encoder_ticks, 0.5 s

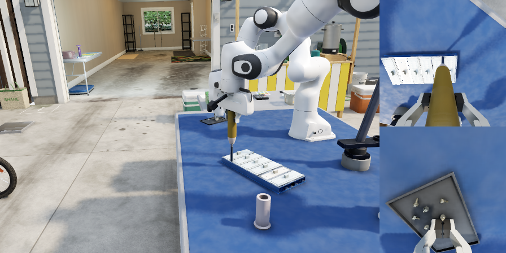R joints -57 31 16 133 -26 19 -204, 463 -663 780, 0 0 -100, -10 100 0, 2. L joints 31 17 13 116 -5 48 75, 489 -52 970, 0 0 -100, 47 -88 0, 35. Camera 710 1048 1322, -5 -94 -33, -100 6 -3
1404,2397,2228,3560,1755,2264,-271,2,2406,2236,2195,3369,1994,2592,2902,35

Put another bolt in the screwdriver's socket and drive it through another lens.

1125,2370,2506,3521,1897,2491,-225,4,2404,2209,2199,3275,2006,2711,2892,25
